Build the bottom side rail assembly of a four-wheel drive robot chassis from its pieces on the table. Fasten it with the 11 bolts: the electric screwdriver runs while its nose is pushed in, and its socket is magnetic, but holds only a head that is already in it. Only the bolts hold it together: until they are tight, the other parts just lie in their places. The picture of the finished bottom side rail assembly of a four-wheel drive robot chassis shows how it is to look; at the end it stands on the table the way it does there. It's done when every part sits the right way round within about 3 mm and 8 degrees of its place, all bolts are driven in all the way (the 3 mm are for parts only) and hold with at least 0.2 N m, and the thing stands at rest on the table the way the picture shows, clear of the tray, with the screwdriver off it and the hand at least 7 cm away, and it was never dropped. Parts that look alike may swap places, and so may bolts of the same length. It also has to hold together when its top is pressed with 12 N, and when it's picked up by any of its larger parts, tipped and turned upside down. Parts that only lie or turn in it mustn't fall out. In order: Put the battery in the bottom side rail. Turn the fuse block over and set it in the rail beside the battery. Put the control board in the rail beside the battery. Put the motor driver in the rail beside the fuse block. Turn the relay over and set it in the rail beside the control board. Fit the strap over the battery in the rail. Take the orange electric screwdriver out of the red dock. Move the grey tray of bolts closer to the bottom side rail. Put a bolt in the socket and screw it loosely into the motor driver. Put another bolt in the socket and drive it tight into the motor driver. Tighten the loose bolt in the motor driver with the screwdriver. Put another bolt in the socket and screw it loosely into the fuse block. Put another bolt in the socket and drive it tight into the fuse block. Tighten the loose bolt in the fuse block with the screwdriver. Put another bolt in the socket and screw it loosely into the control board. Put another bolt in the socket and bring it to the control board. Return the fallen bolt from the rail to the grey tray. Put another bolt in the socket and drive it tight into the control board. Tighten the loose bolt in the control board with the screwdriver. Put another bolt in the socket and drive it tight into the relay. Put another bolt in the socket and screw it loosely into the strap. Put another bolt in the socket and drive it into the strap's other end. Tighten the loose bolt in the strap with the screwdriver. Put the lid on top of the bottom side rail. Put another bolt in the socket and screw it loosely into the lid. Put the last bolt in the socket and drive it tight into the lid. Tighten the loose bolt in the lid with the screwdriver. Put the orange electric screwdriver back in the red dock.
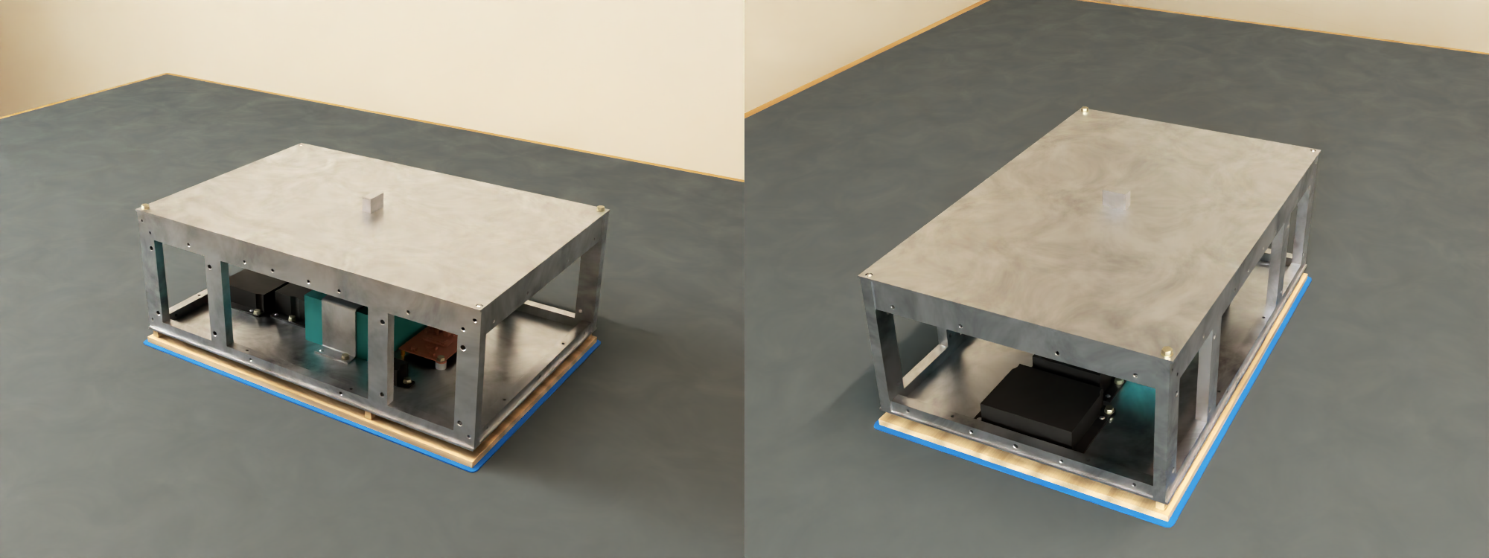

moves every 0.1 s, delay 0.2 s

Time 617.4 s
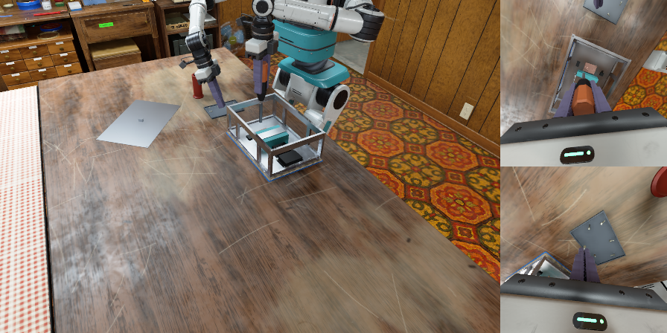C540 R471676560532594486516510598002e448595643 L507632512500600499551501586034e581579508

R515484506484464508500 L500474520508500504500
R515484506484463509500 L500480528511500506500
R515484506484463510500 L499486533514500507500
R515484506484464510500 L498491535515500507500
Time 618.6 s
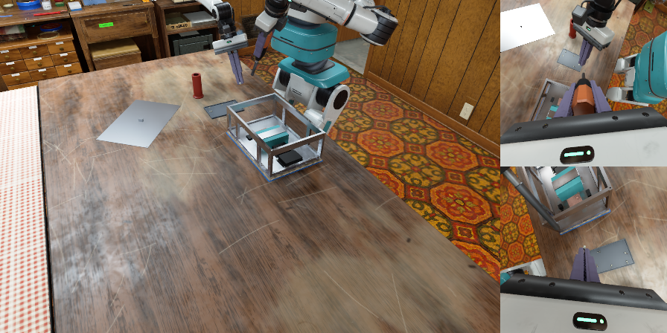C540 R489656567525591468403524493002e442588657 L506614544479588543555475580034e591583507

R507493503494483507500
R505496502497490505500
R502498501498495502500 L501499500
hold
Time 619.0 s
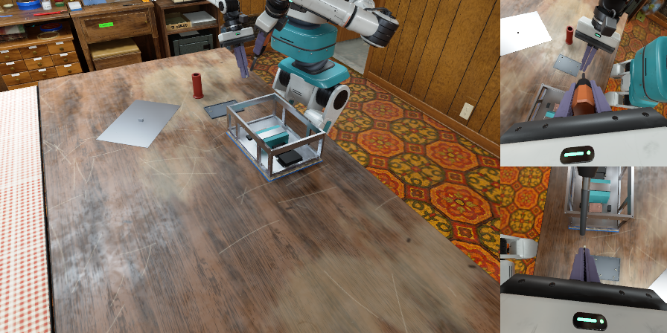C540 R494651569524590464411506455002e441585659 L506613547477585547555472578034e591584507

R500500500 L500499500
hold
hold
hold
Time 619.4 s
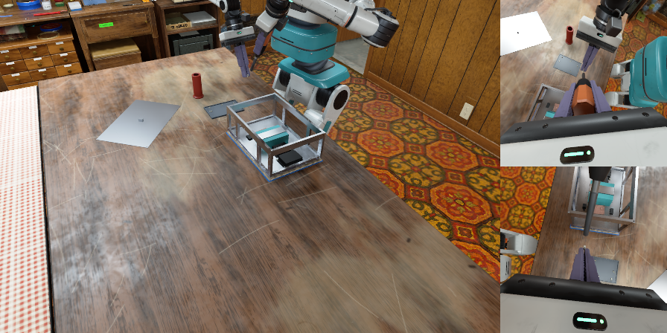C540 R494650569524590464413503451002e441585659 L506614547477585547555472578034e592584507

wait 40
L500500501
L498502502501499500500
L496506505501498500500e500499500
L495511507501497499500
L495512508500497499500
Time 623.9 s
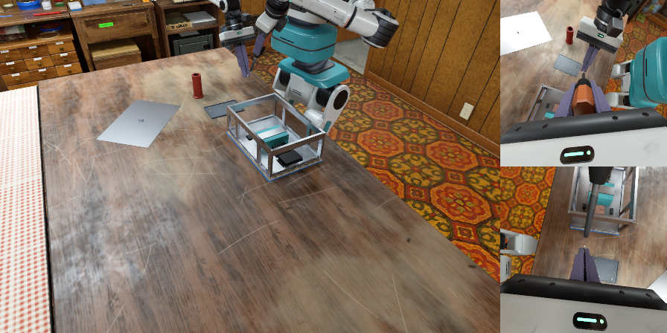C540 R494650569524590464413503451002e441585659 L505615548476585547554471579034e591584507

L496509506501498499500
L498504503
R500499500 L499501501
hold
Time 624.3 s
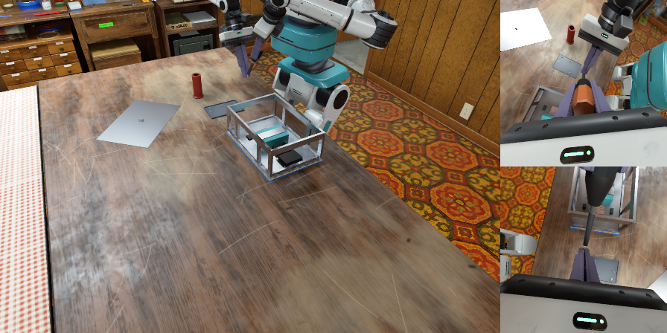C540 R494651569524590464413503451002e441585659 L503619550476585547551469580034e591585507

hold
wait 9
L500501501
L500502502499502501500
L500502501497509505500
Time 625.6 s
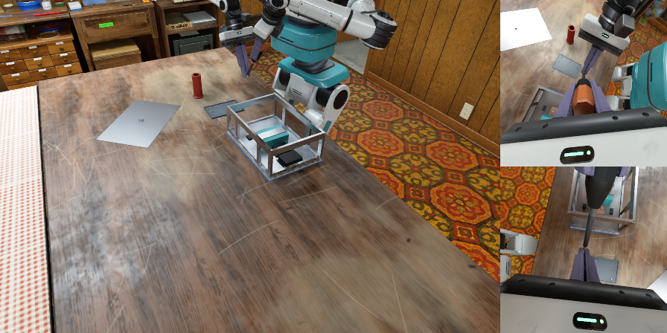C540 R494650569524590464413503451002e441585659 L503620550476585547551470580034e591585507

L500500501498507504500
L501500500503489494500
L502500501505483491500
L501499501499503502500
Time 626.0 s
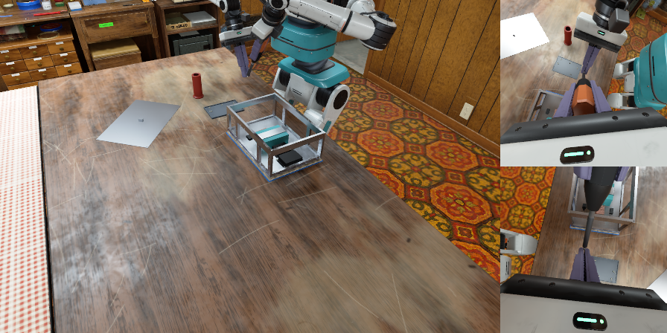C540 R494650569524590464413503451002e441585659 L503621551476585547556472578034e591585507

L500499501495515508500
L499498501501497497500
L499498501505485491500
L499499500499504502500
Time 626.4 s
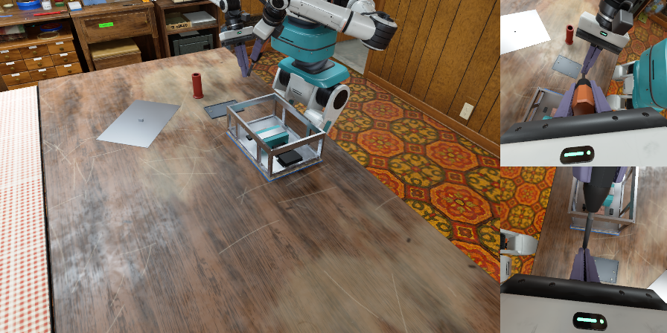C540 R494650569524590464413503451002e441585659 L503621551476585547557473578034e591586507

L499499499496515509500
L500500499502496498500e503497500
L501499500505485492500
L501499500499505503500
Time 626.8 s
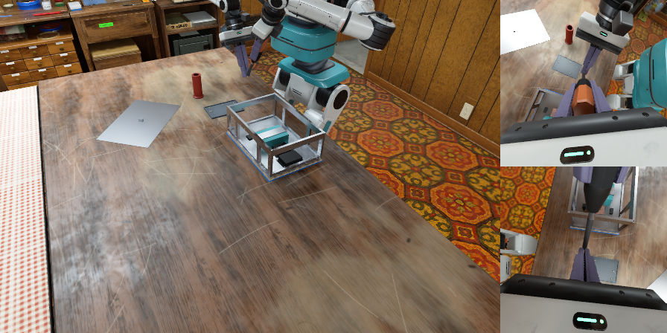C540 R494650569524590464413503451002e441585659 L503621551476585547557473578034e590586507

L501499500492528516500
L500499500489537521500
L500499500491530517500
L500499500497511505500
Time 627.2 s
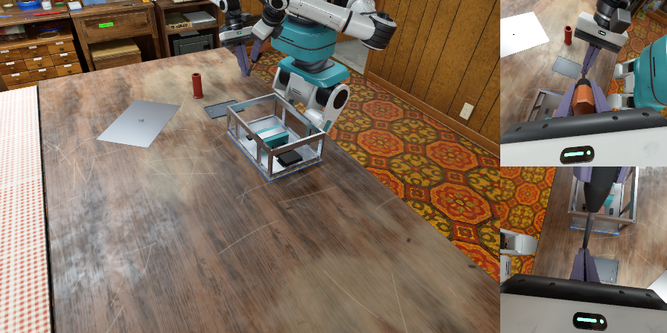C540 R494650569524590464413503451002e441585659 L503621551476585547564477574034e590586507

L500499500502496497500
L501499500502494497500
hold
hold
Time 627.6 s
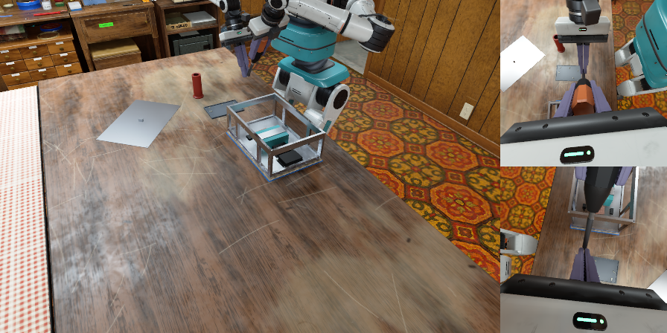C540 R494650569524590464413503451002e441585659 L503621551476585547580490559034e590587507

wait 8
R500500500500500500514
R500500500500500500508
hold
hold
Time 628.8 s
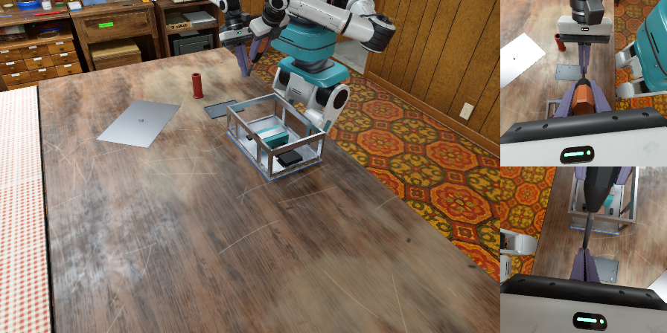C540 R494650569524590464413503451002e441585659 L503621551476585547579489560034e590587507

hold
hold
hold
hold
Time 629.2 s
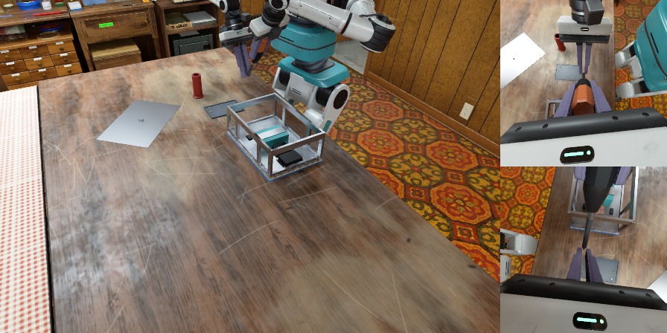C540 R494650569524590464413503451010e441585659 L503621551476585547579489560034e590587507

hold
hold
hold
hold
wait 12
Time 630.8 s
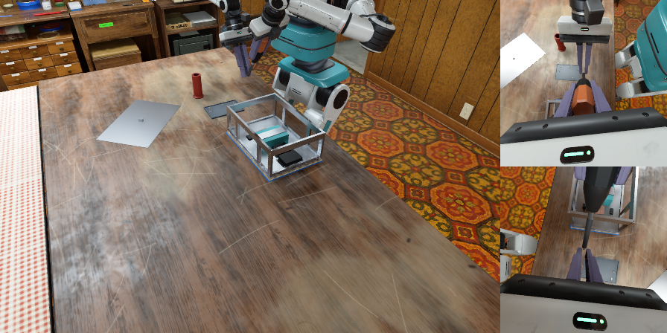C540 R494650569524590464413503451010e441585659 L503621551476585547579489560034e590587507

hold
hold
hold
hold
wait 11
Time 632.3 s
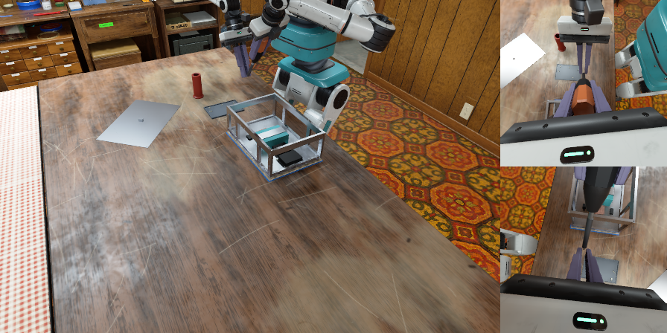C540 R494650569524590464413503451010e441585659 L503621551476585547579489560034e590587507

hold
L500498499
R499497502 L501494497
R498495503500501500500 L503491493499499499500
R494495505502503500500 L507492484494496495500
R490499506506505500500 L510496473488492489500
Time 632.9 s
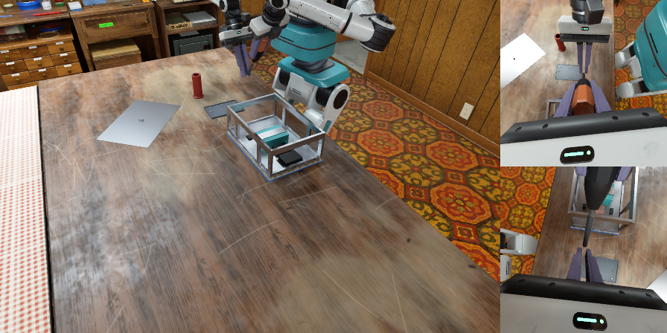C540 R494649570524590463413503452010e441584660 L504619550476585547579489561034e590586507

R484510505510509501500 L514499463481486484500
R480522503513512501500 L516503457477483482500
R477528503514515502500 L515509459477483485500
R476530503515516503500 L512517467481486488500
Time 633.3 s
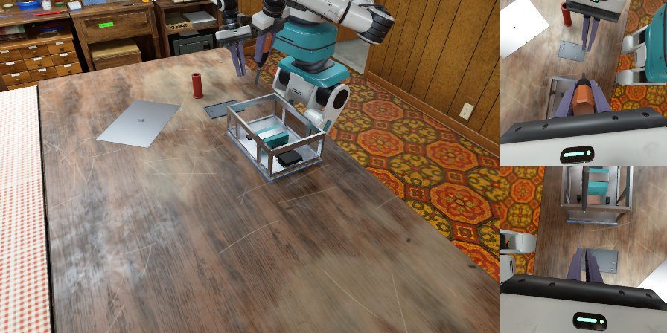C540 R487653572519594473407508464010e442583657 L509619535490598520564491577034e586579507

R475531502515517504500 L508527482488492493500
R475531502515517504500 L504533494
R477529502513516505500 L501536499499499500500
R480524502511515505500 L500535499e505512499
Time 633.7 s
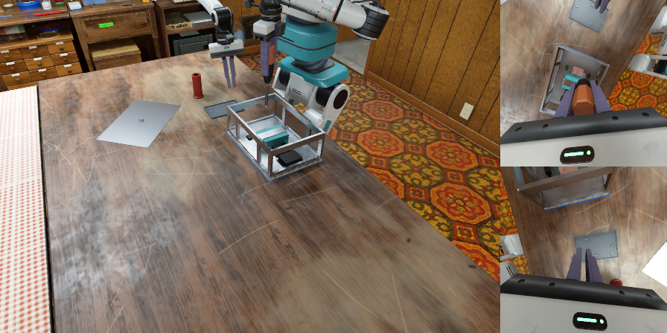C540 R476667573510599492401509490010e445586648 L513630526500600500552500585034e584580507

R483520502509512505500e509504483 L500532499
R486515502507509504500 L501526500
R490509501504506503500 L501518501
R494506501502503502500 L500511501
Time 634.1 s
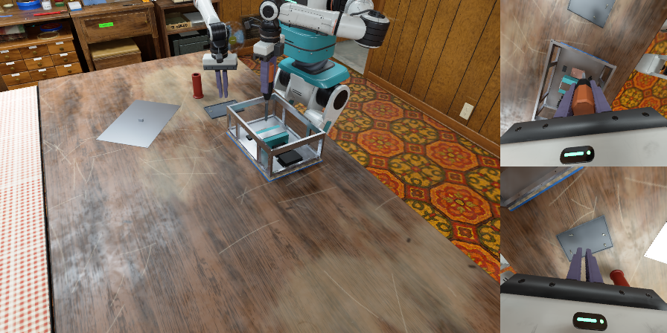C540 R469676573504600505401503510010e449589640 L513645526499600500552500586034e586586507

hold
L500500500
hold
hold
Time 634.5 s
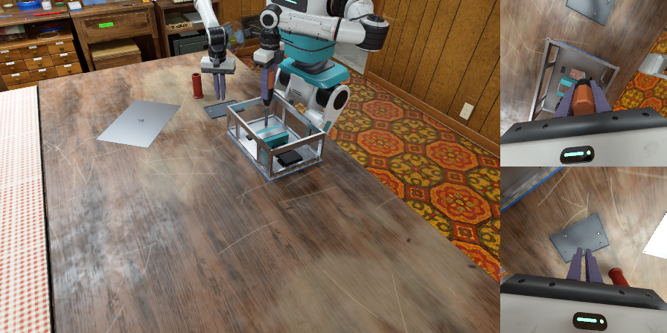C540 R467678574502600507401501513010e449589639 L513648526499600500552500586034e586587507

hold
hold
hold
hold
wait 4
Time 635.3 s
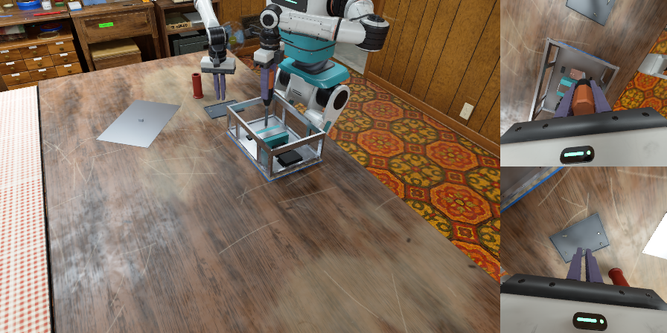C540 R467677574502600507401501513010e449589639 L513648526499600500552500586034e586587507

hold
hold
hold
hold
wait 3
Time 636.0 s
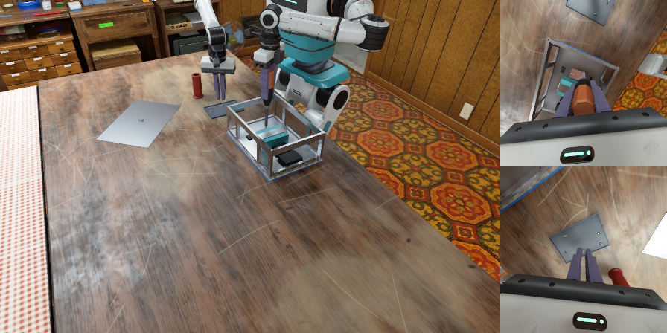C540 R467677574502600507401501513010e449589639 L513648526499600500552500586034e586587507

hold
hold
hold
hold
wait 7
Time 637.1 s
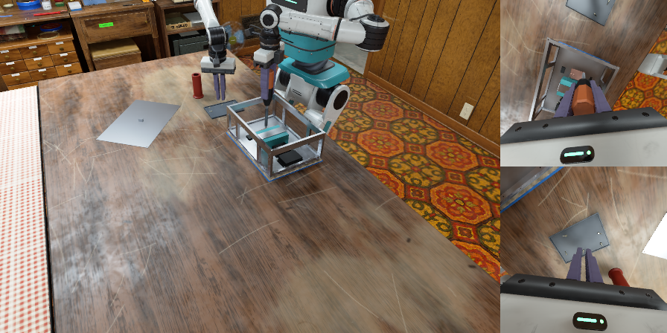C540 R467677574502600507401501513010e449589639 L513648526499600500552500586034e586587507

hold
hold
hold
hold
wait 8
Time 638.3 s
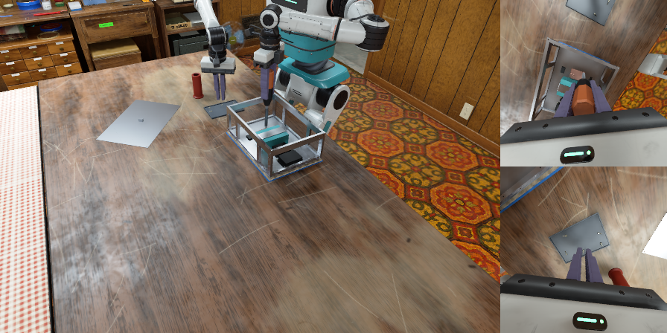C540 R467677574502600507401501513010e449589639 L513648526499600500552500586034e586587507

hold
hold
hold
hold
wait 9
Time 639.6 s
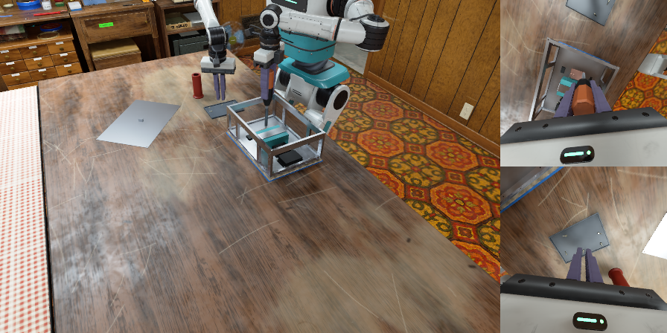C540 R467677574502600507401501513010e449589639 L513648526499600500552500586034e586587507

hold
hold
hold
hold
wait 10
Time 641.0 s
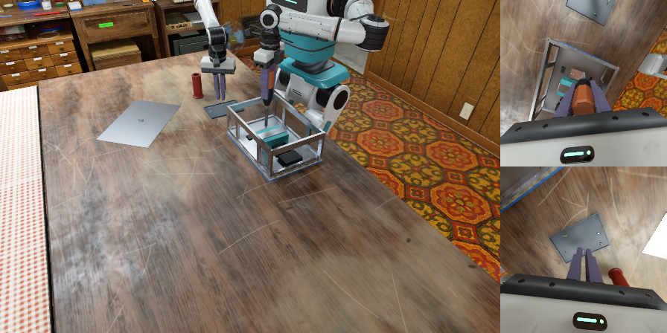C540 R467677574502600507401501513010e449589639 L513648526499600500552500586034e586587507

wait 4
L500499501
R500501501 L499500501
R500502500 L499502501
R499502500 L499502500
R500502500 L499501501
